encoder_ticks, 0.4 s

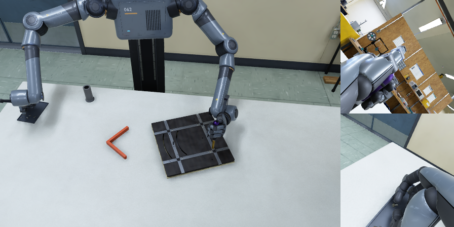R joints 25 83 -61 83 81 -91 -165, 332 -632 18, 1 -27 -96, -100 2 -2, 2, tips 17 33 107, 25 60 109, 6 44 75, -13 40 67. L joints 20 47 -45 72 33 47 109, 642 234 183, 25 -94 22, -93 -30 -20, 0, tips 70 -93 79, 25 -47 84, 6 -36 73, -13 -37 73. Torso joints 657. Base. Camera 1411 43 1087, -69 5 -73, 7 100 0
2335,2995,1352,2997,2965,1016,168,2,17,33,107,25,60,109,6,44,75,-13,40,67,2272,2585,1538,2873,2420,2577,3287,0,70,-93,79,25,-47,84,6,-36,73,-13,-37,73,657,0,0,2048

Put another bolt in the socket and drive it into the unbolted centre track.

2328,3000,1352,3009,2964,1021,172,3,17,33,108,25,59,109,6,44,75,-13,40,66,2269,2582,1535,2867,2424,2577,3292,0,67,-95,79,25,-46,81,6,-37,69,-13,-38,68,657,0,0,2048
